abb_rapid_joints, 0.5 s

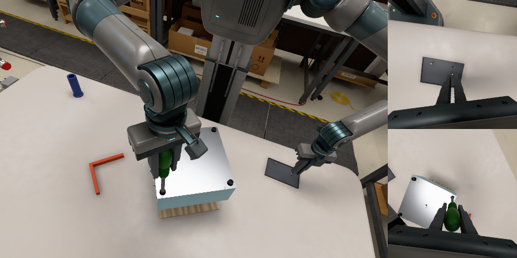R joints 90 11 -89 70 -90 91 11, 702 -17 341, 0 0 -100, 75 -67 0, 35. L joints 37 76 -81 120 55 -61 -113, 354 441 49, 0 0 -100, -26 97 0, 9. Torso joints 839. Base. Camera 932 75 805, -62 -11 -77, -32 94 13
T_ROB_R: MoveAbsJ [90.3,11.1,-89.3,70.0,-90.2,90.6,10.7], vmax, fine, tool0;
T_ROB_R: g_MoveTo 34.6;
T_ROB_L: MoveAbsJ [36.6,76.1,-80.7,119.8,54.9,-61.1,-112.8], vmax, fine, tool0;
T_ROB_L: g_MoveTo 8.8;
Set_torso [839.2];
Set_base [0.0,0.0,0.0];

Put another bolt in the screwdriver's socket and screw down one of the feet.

T_ROB_R: MoveAbsJ [89.9,11.1,-89.6,70.0,-90.7,90.2,10.7], vmax, fine, tool0;
T_ROB_R: g_MoveTo 24.8;
T_ROB_L: MoveAbsJ [36.7,76.1,-80.6,119.8,55.0,-61.2,-112.9], vmax, fine, tool0;
T_ROB_L: g_MoveTo 9.4;
Set_base [-0.1,0.2,0.0];
